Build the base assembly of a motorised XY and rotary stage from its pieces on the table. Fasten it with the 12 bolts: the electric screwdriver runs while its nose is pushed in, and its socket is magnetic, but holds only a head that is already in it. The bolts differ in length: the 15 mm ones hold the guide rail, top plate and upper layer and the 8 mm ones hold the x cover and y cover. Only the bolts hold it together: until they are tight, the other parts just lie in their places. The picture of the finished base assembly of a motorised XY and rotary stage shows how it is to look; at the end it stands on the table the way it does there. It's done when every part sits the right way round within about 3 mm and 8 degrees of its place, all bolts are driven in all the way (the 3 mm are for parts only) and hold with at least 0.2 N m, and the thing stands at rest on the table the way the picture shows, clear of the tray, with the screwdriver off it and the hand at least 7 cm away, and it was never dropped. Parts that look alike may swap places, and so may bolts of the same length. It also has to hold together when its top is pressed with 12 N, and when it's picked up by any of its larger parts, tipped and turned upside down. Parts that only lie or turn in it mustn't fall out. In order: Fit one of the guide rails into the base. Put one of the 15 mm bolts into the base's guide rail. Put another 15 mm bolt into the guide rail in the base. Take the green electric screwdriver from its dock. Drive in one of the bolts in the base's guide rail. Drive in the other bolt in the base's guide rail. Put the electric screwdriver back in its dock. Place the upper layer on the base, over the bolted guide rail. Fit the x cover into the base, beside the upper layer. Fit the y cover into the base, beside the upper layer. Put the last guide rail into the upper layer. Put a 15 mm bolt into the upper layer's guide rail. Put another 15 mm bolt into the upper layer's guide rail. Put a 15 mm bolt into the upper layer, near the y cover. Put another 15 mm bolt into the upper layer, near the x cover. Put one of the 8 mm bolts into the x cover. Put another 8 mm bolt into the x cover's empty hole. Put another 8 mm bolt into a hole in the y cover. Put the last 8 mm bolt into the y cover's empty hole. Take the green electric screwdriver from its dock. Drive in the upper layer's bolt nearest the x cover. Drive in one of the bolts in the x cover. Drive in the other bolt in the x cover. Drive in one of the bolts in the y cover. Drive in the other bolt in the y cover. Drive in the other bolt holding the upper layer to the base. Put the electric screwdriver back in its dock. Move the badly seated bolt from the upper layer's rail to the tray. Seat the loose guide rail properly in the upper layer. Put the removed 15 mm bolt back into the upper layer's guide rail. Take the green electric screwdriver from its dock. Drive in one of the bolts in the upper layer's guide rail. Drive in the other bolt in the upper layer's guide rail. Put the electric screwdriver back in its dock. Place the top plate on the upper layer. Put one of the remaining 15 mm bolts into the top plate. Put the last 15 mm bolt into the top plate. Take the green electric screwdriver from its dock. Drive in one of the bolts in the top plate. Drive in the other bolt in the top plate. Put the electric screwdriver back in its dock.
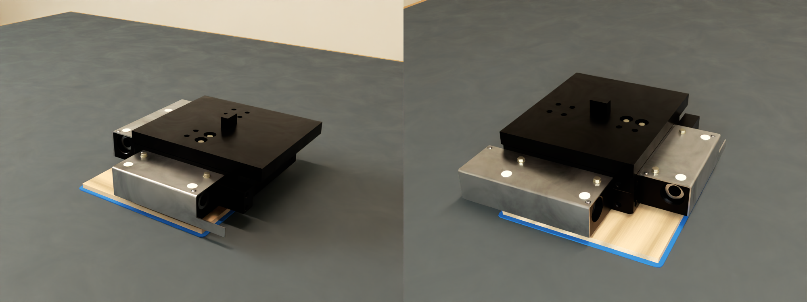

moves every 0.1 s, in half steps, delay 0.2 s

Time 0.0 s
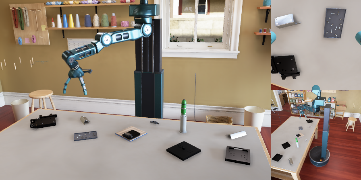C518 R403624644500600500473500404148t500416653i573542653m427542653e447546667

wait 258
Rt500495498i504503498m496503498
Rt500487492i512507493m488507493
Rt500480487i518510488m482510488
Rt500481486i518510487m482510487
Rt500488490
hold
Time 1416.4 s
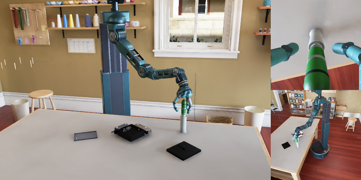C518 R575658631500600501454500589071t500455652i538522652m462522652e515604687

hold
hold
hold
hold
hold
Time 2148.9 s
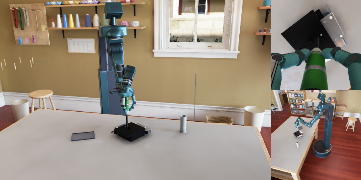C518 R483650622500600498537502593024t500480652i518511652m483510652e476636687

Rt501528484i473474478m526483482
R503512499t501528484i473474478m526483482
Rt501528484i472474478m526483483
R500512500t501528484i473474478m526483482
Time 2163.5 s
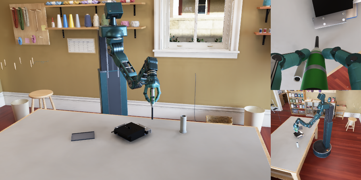C518 R527638626501600498499502600024t500480652i518511652m482510652e497625686

R609478511501472498500t502528484i473473477m525484483
R609478511501472498500t502528484i473473477m525484483
R609478510499470497500t502528484i473473477m525484483
R606478512499470497500t502528484i473473477m524484483
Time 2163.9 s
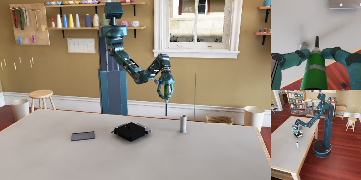C518 R549634628502600499479502598024t500480652i518511652m482510652e508616686

R596484510499474497500t502528484i473473477m524484483
R581492509499478497500t502528484i473473477m524484483
R551510505499486497500t502528484i473473477m524484483
R523524502t502528484i473473477m524484483
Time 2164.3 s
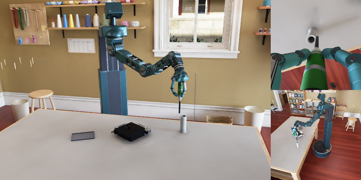C518 R570631630503600499460502592024t500480652i518510652m482510652e518603687

R503522497t502528484i473473477m524484483
R499510497t502528484i473473477m524484483
Rt502528484i473473477m524484483
Rt502528484i473473477m524484483
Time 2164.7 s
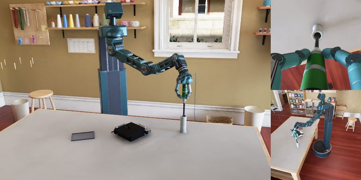C518 R575634630503600499456502590024t500480652i518510652m482510652e520600689

Rt502528484i473473477m524484483
Rt502528484i473473477m524484483
Rt502528484i473473477m524484483
Rt502528484i473472477m524484483
Rt502528484i473472477m524484483
Rt502528484i473473477m524484483
R499506502t502528485i473473478m524484484
R497526501t502528484i473472477m524484483
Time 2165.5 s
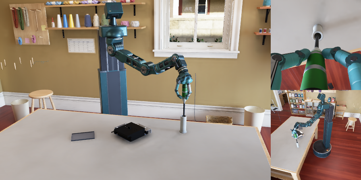C518 R575635630504600499456503590024t500480652i518510652m482510652e520601689

R497550501497500501500t502528484i473472477m524484483
R497568501t502528484i473472477m524484483
R500578500t502528484i473472477m524484483
R500580500t502528484i473472477m524484483
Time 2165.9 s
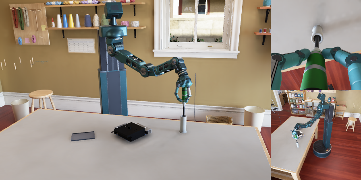C518 R575642630503600498456503590024t500480653i518510652m482510652e519604689

R500570500t502528484i473472477m524484483
R499552502t502528484i473472477m524484483
R500536500t502528484i473472477m524484483
R500524500t502528484i473472477m524484483
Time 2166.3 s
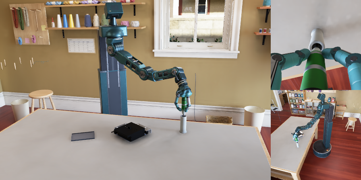C518 R575658630503600498456503590024t500480653i518510652m482510652e517610691

R499516502t502528484i473472477m524484483
Rt502528484i473472477m524484483
R500502500t502528485i474473478m524484484
Rt502528485i473473478m524484484
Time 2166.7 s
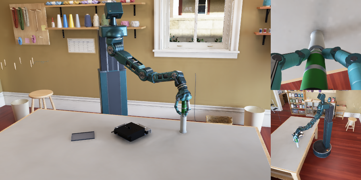C518 R575662630503600498456503590024t500480653i518510652m482510652e517611692

Rt502528485i473473478m524484484
R500500500t502524487i476476481m521486486
Rt501510495i489490494m509494495
Rt500499500i500500501m500500501
Rt500499500i501500500m499500500
Rt500499500i501501500m499501500
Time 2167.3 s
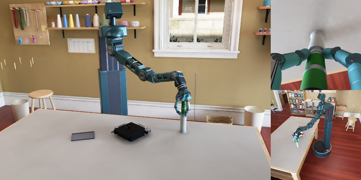C518 R575663630503600498456503590025t500479653i519511652m482510652e517612692

Rt500499499i501501499m498501499
Rt500496499i503502499m496502499
Rt500490499i509505499m492505500
Rt500486500i513507499m488507500
Rt500487500i512507500m488507500
Ri507504500m492505500
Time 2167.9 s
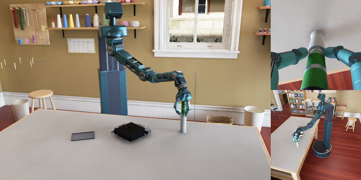C518 R575663630503600498456504590037t500473652i524514652m477513652e517612692

hold
hold
hold
hold
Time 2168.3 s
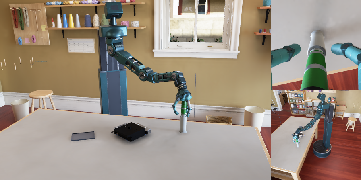C518 R575663630503600498456503590063t500460652i535520652m465520652e517612692

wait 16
R500490500
R500472500
R499450502
R499432504
R499416504
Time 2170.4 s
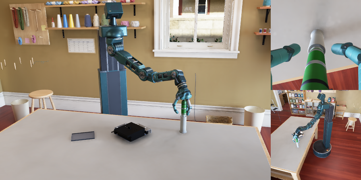C518 R575659630503600498456504590063t500460652i535520652m465520652e517611692

R497408503
R497408503
R497416503
R497434501
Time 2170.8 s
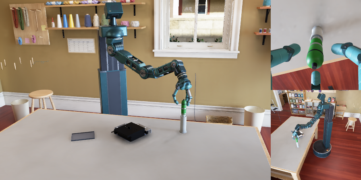C518 R574642631503600497456504590063t500460652i535520652m465520652e518607691

R498452499
R498472499
hold
hold
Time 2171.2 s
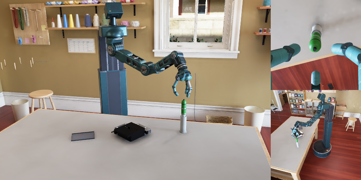C518 R574629631503600498456504590063t500460652i535520652m465520652e520601689

hold
hold
hold
hold
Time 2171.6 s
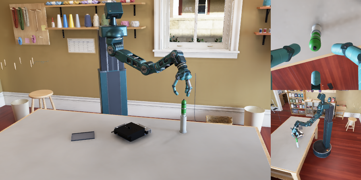C518 R574629631503600498456503590063t500460652i535520652m465520652e520600689

hold
hold
hold
hold
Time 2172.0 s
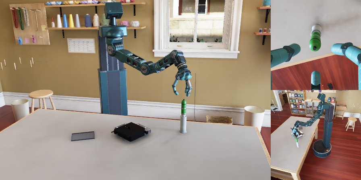C518 R574629631503600498456503590063t500460652i535520652m465520652e520600689

done
